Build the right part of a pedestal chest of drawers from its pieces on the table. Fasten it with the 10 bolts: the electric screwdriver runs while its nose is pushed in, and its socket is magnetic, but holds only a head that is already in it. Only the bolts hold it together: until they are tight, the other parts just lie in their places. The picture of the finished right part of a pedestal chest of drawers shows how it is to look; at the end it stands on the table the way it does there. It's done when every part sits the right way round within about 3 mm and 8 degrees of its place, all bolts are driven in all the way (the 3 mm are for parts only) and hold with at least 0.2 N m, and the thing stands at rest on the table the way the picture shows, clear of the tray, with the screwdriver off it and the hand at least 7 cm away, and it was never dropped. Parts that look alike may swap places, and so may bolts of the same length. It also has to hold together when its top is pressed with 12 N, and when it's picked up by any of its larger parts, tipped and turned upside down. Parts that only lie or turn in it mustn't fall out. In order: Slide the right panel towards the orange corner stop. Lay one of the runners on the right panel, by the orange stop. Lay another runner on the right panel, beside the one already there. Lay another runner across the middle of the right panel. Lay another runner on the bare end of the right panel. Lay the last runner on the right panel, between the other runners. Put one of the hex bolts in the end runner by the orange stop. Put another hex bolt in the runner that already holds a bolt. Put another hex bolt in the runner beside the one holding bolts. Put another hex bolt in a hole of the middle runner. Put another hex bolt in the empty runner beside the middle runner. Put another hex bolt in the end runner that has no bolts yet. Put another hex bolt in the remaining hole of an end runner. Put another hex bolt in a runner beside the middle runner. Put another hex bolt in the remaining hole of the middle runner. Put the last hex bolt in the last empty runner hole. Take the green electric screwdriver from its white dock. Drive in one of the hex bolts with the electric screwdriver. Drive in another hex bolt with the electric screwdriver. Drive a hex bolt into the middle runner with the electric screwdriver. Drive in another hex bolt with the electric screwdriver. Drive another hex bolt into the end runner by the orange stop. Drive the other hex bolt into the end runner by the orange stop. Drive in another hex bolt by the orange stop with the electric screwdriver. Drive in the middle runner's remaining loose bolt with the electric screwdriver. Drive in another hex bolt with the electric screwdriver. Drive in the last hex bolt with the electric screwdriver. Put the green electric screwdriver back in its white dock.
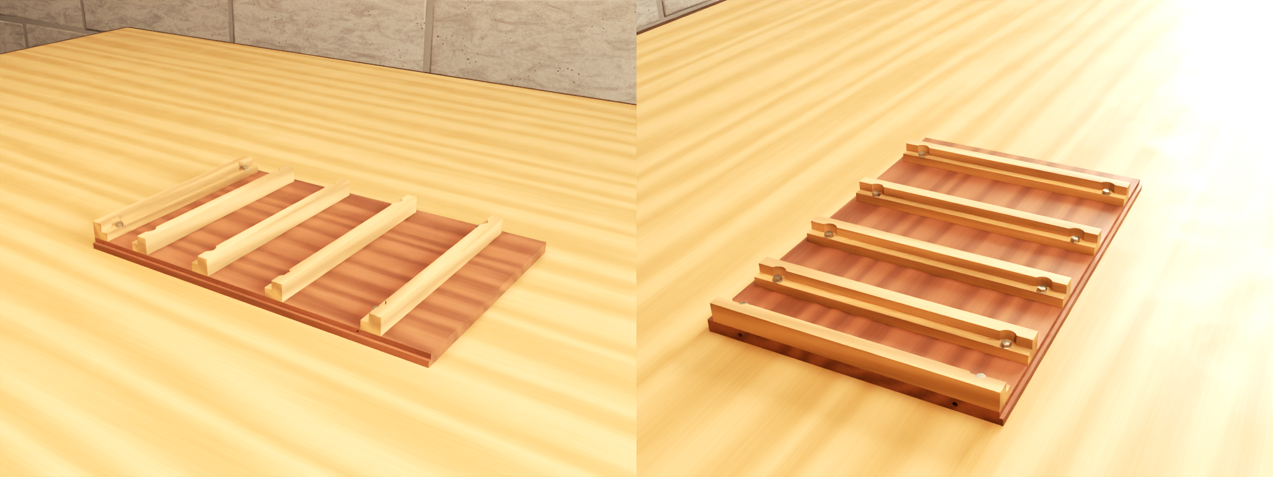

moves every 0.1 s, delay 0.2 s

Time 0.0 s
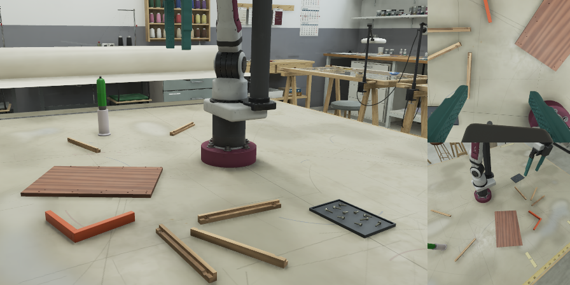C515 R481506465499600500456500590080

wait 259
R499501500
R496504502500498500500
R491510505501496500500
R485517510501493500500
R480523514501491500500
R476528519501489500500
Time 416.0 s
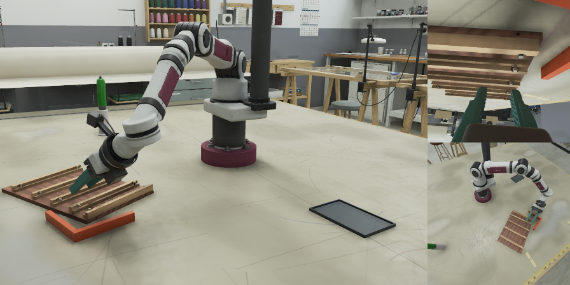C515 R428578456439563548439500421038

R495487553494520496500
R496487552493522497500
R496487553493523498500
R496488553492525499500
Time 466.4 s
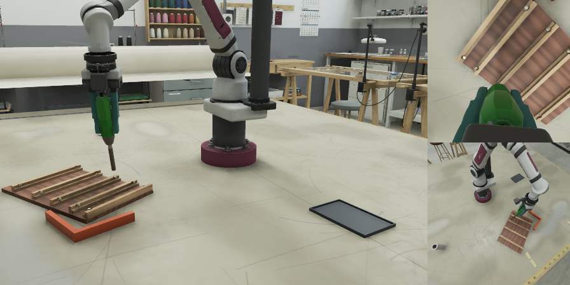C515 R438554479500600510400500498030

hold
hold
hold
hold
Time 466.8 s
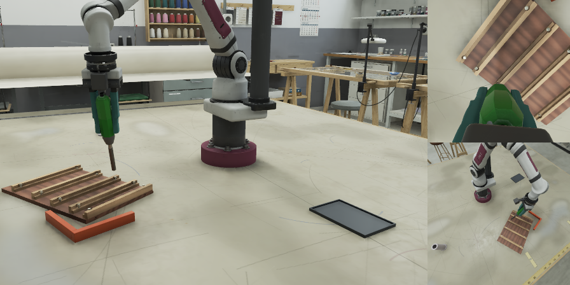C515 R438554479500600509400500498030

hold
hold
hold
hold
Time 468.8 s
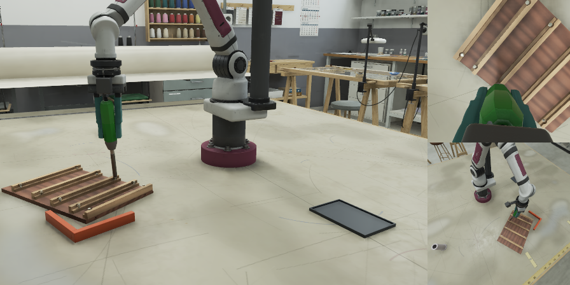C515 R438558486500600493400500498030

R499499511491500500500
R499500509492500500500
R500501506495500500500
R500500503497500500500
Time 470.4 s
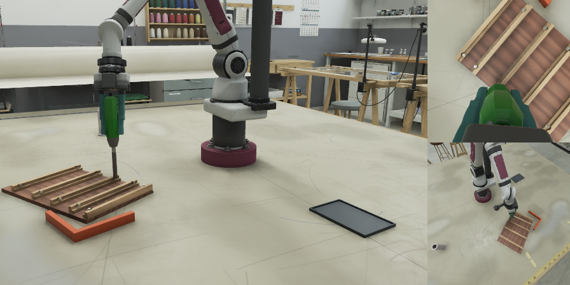C515 R437558491501597474400500497029

R500501500
R500502500
R500504500
R500505500
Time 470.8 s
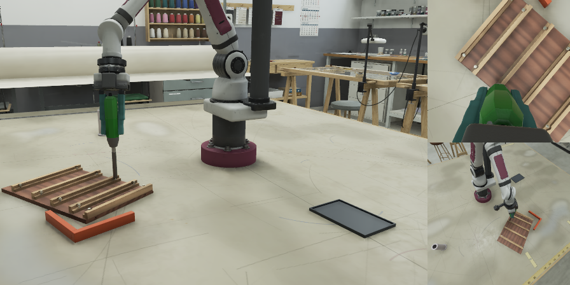C515 R437558491501597475400500497029

R500505500
R500505500
R500505500
hold
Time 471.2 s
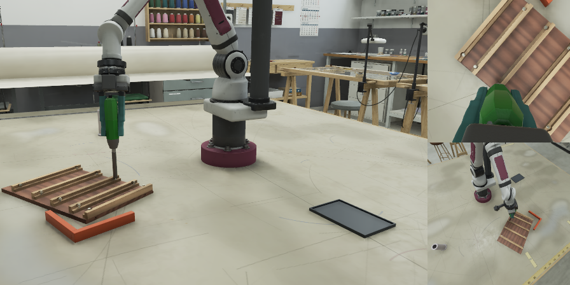C515 R437559491501597475400500497029

hold
hold
hold
hold
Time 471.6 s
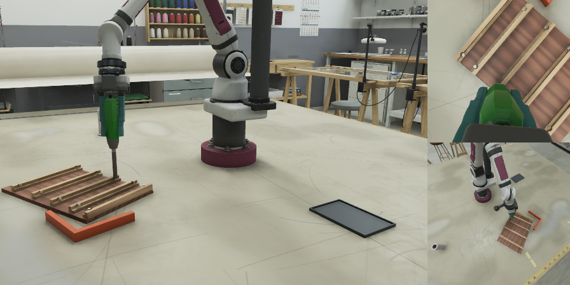C515 R437560491501597475400501497029

hold
hold
hold
hold
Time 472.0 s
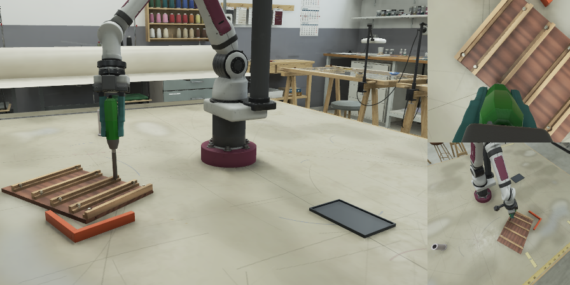C515 R437560491501597475400500497029

hold
hold
R500504500
hold
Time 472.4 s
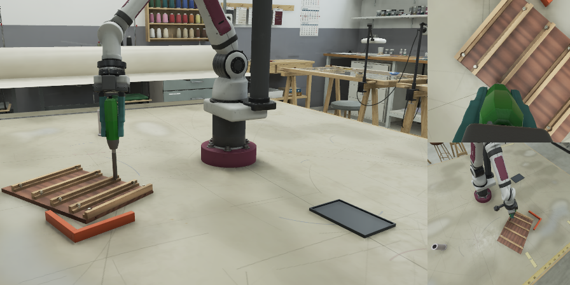C515 R437560491501597475400500497029

R500503500
hold
hold
R500504500
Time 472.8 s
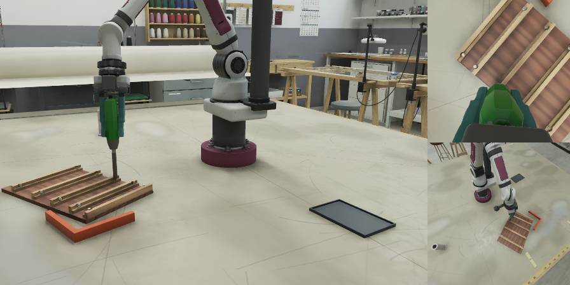C515 R437560491501597475400500497029

hold
hold
hold
R500504500
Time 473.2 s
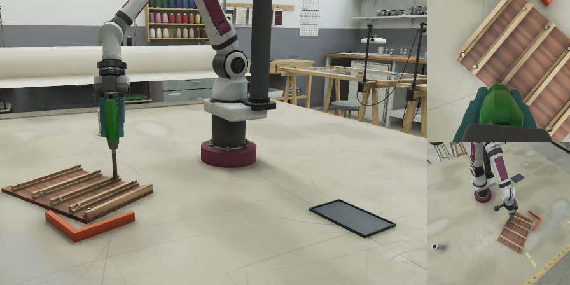C515 R437560491501597475400500497029

hold
R501504500
hold
hold
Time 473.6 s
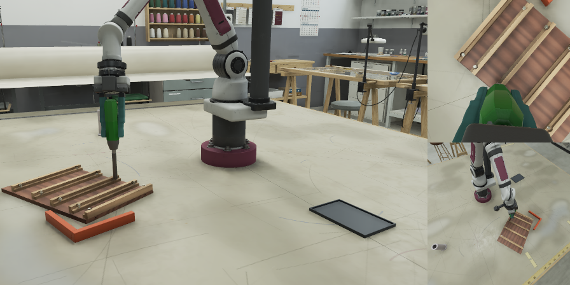C515 R437560491501597475400500497029

hold
hold
hold
hold
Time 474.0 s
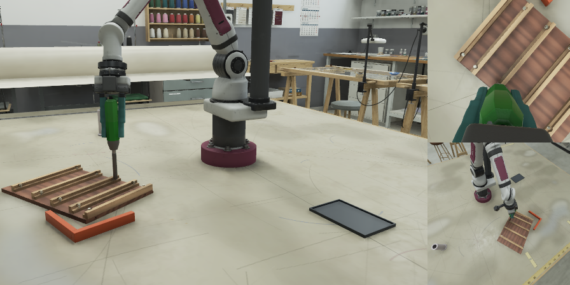C515 R438560491501597475400500497029

R500503499
hold
R500504499
hold
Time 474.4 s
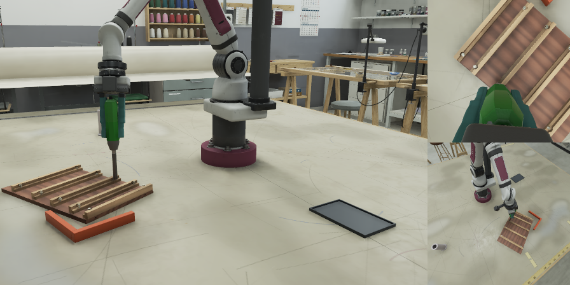C515 R438560491501597475400500497029

hold
hold
hold
hold
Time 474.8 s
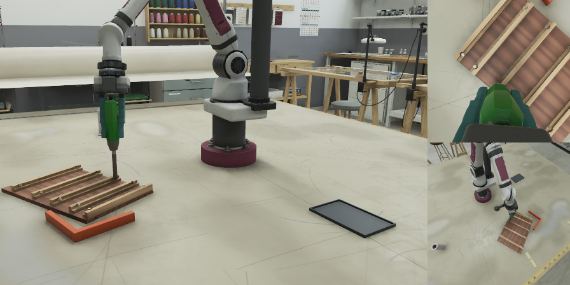C515 R438561491501597475400500497029

hold
R500503500
hold
hold
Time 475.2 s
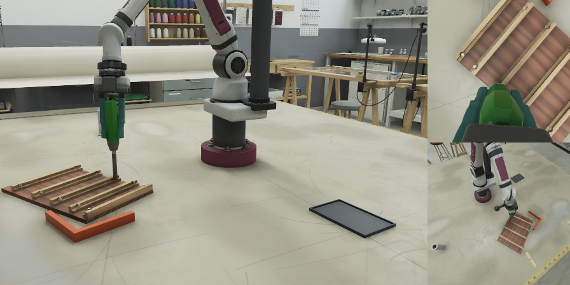C515 R438561491501597475400500497029

hold
R499503499
hold
hold
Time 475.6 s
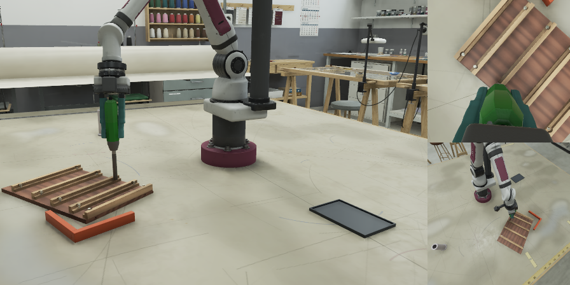C515 R438561491501597475400500497029

R500504500
hold
hold
hold
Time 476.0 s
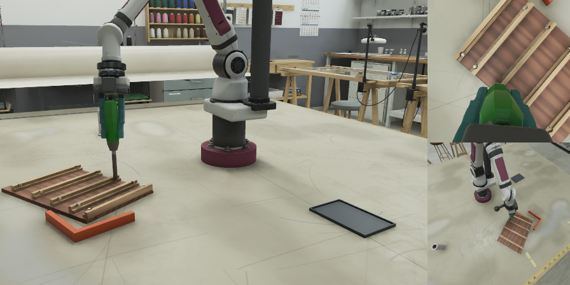C515 R437561491501597475400501497029

hold
hold
hold
hold
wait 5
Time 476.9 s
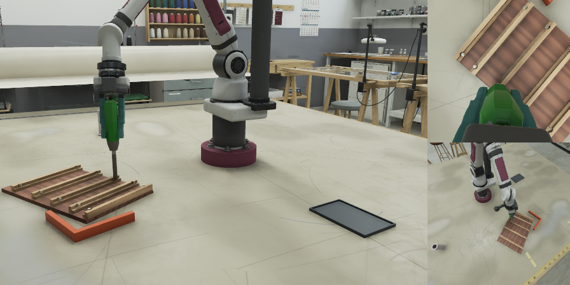C515 R437561491501597475400501497029

hold
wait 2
R500503499
R500502499
R499500499
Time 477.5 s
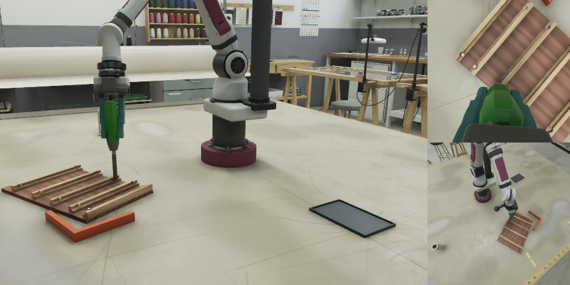C515 R437561491501597475400501497029

R499498498501500501500
R500498496503500501500
R500498494505500501500
R500499492507500501500
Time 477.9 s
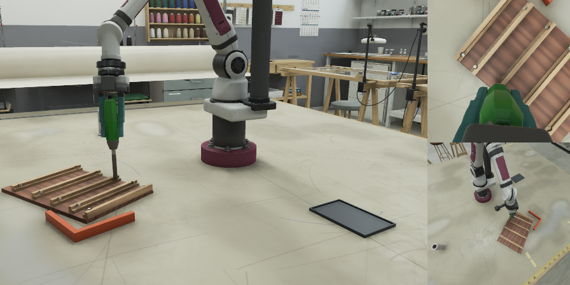C515 R437560490501598478400500497029

R500500491508500501500
R500501490507500501500
R500501489507500501500
R500501488507500501500
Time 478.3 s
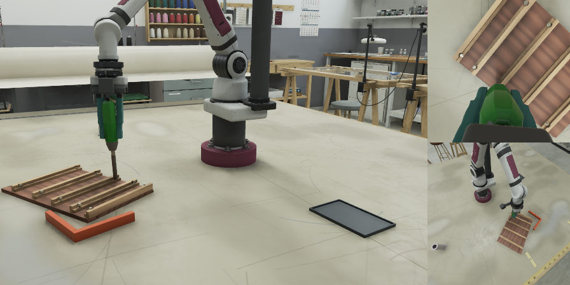C515 R438560487500600491400500498029

R500501487507500500500
R500501488508500500500
R500502489508499501500
R500502491507499501500
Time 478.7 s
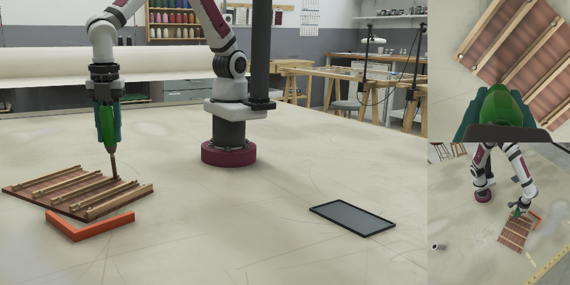C515 R438561483500600506400501498029

R499500492506500501500
R499497493504500501500
R500495495
R500497497
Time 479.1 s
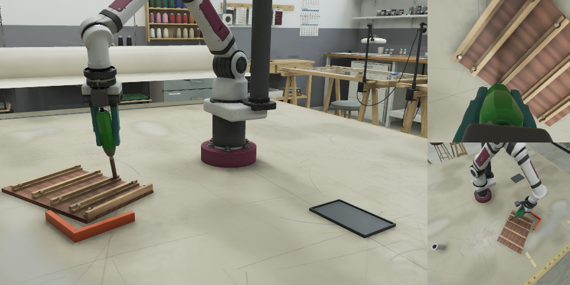C515 R438561479500598518400500498029

R500498498501500500500
R500496499
R501494498
R505492495499500500500
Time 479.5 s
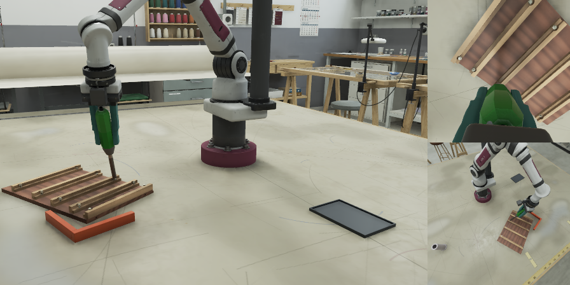C515 R438560478499598519400499497029

R510491492498500500500
R517489489496500499500
R524488487495500499500
R524491489495500500500
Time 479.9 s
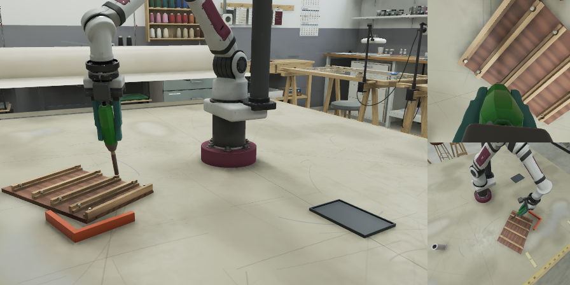C515 R442556474499599516400500497029

R521495491496500499500
R514498494497500499500
R507500497
hold
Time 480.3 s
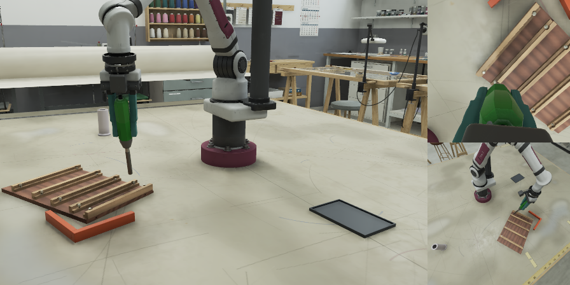C515 R451554471499599510400500497029

hold
hold
hold
hold
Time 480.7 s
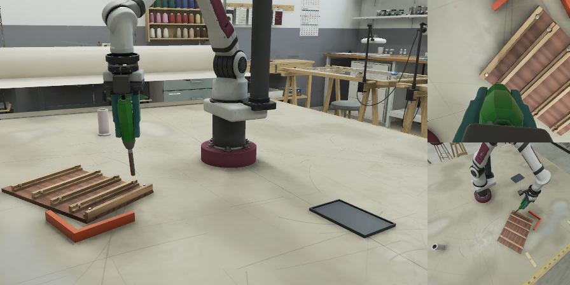C515 R452554470500600509400500497029

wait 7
R500500500
R500501501
R499504502
R499507503
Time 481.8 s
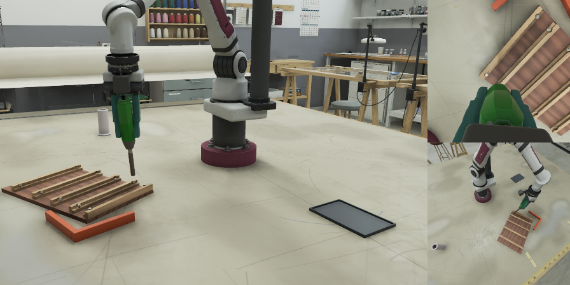C515 R452554470500600510400500497029

R499509504
R499509504
R500506503
R500503502
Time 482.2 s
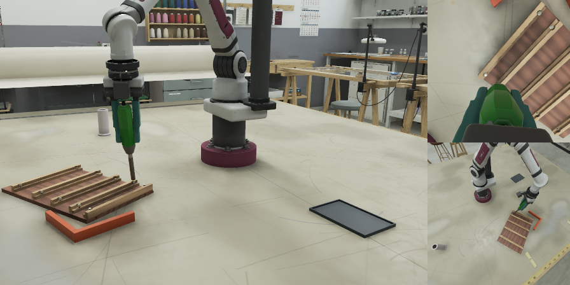C515 R451558472500600510400500497029

R500501503499500500500
R500500504
R500499505497500500500
R500498506495500500500
